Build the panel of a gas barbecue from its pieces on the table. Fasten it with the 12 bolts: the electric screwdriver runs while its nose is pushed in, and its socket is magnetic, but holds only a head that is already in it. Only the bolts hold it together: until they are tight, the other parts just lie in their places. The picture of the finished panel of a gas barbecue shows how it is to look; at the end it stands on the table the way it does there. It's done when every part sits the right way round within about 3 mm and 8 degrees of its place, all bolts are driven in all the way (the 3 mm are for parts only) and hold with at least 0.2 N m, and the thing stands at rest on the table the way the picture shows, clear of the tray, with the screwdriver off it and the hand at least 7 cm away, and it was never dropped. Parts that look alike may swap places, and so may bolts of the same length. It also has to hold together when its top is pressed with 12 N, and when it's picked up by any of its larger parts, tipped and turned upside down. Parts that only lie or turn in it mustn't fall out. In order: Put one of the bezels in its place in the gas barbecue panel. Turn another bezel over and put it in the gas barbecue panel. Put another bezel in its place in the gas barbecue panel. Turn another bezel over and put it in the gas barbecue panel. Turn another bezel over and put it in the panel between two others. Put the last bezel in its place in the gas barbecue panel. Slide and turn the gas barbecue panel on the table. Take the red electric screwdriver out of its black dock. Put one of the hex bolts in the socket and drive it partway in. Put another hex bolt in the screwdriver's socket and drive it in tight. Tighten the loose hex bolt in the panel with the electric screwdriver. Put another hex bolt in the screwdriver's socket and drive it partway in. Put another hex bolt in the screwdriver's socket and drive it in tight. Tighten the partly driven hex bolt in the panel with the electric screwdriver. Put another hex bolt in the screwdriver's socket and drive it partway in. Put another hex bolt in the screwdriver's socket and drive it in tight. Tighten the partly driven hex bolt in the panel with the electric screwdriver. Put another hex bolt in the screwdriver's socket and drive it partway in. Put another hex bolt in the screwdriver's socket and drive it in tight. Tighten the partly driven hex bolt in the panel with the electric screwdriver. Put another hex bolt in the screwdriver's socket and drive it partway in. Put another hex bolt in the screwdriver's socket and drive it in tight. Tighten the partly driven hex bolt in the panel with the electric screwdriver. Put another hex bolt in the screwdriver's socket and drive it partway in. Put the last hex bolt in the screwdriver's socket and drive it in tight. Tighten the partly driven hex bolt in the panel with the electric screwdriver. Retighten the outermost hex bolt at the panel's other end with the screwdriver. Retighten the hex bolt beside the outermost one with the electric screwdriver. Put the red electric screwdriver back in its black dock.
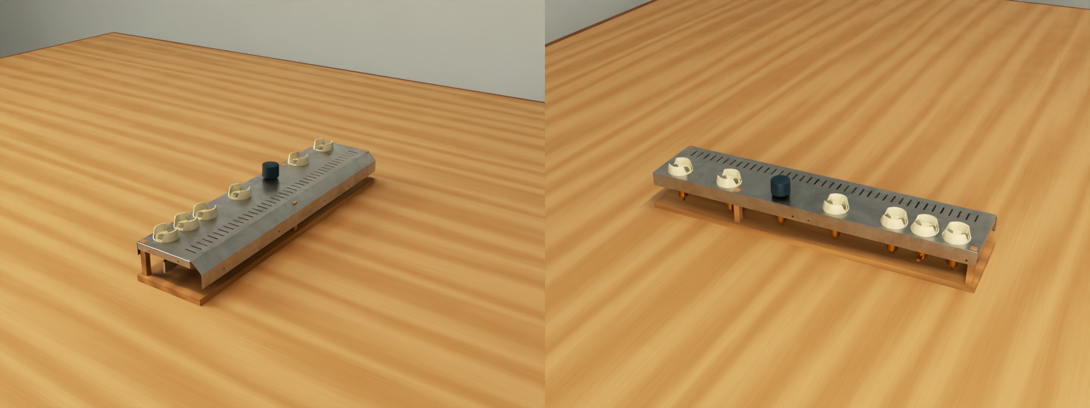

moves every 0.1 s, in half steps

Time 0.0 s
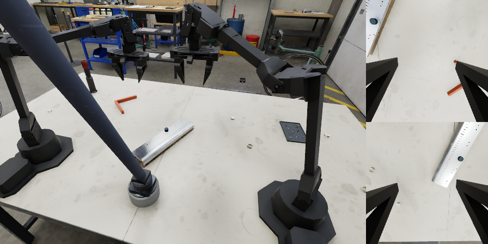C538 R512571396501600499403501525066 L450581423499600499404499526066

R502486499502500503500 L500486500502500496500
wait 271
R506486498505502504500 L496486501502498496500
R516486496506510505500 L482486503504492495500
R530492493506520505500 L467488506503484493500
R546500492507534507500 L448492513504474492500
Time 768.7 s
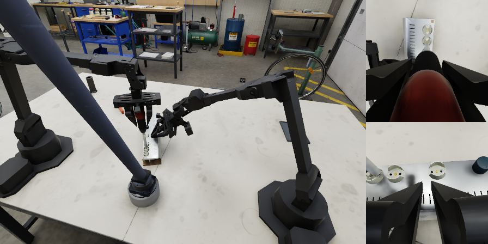C538 R470632397428569491490503599010 L466603379504600496400504493034

L500478500
L500478497
hold
hold
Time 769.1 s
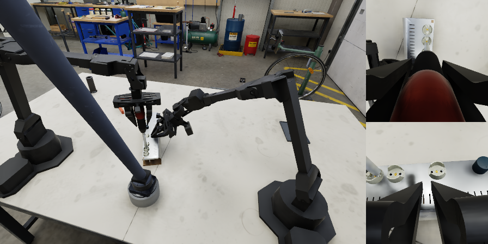C538 R470632397428569491490503599010 L466603379504600496400503493034

hold
hold
hold
hold
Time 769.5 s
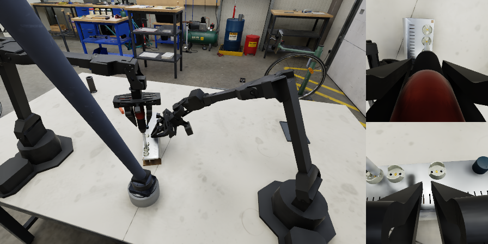C538 R470632397428569491490503599010 L466603379504600496400503493034

hold
hold
hold
hold
hold
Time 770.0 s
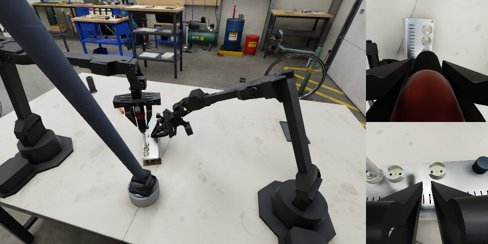C538 R470632397428569491490503599010 L466603379504600496400503493034

hold
hold
hold
hold
hold
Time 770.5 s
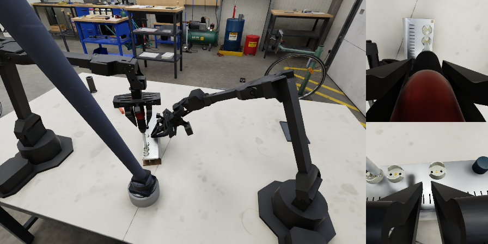C538 R470632397428569491490503599010 L466603379504600496400503493034

hold
hold
hold
hold
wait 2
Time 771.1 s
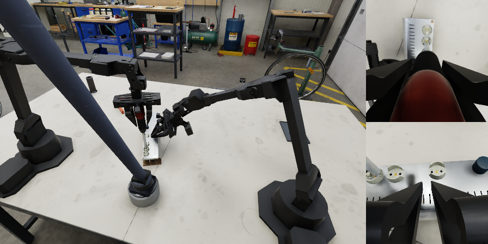C538 R470632397428569491490503599010 L466603379504600496400503493034

hold
hold
hold
hold
hold
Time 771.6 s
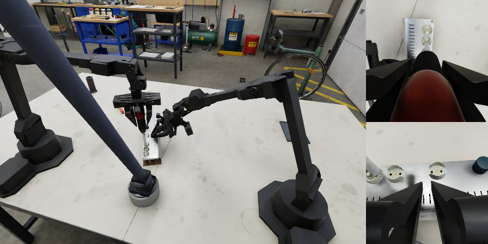C538 R470632397428569491490503599010 L466603379504600496400503493034

hold
hold
L502482499
L502486503
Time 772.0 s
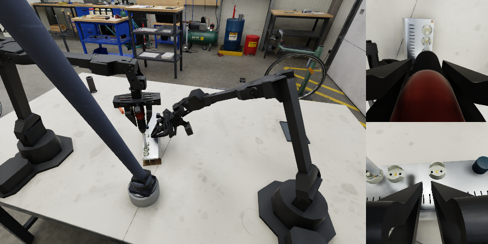C538 R470632397428569491490503599010 L466603379504600496400503493034

L504490505
L504490505
hold
hold
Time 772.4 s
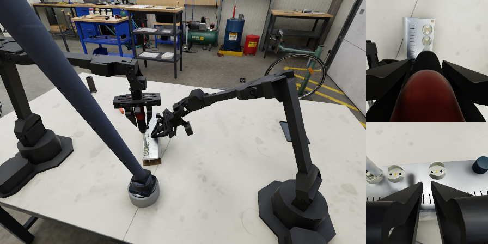C538 R470632397428569491490503599010 L466604379504600496400504493034

hold
L502486503
hold
hold
hold
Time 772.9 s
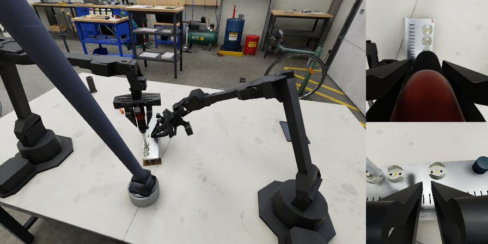C538 R470632397428569491490503599010 L466604379504600496400504493034

hold
hold
hold
hold
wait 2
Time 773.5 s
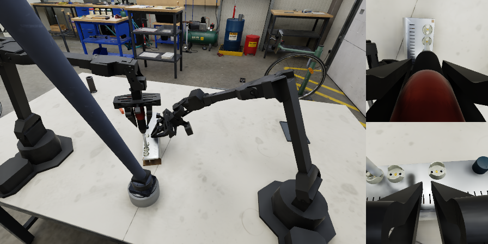C538 R470632397428569491490503599010 L466604379504600496400504493034

hold
hold
hold
hold
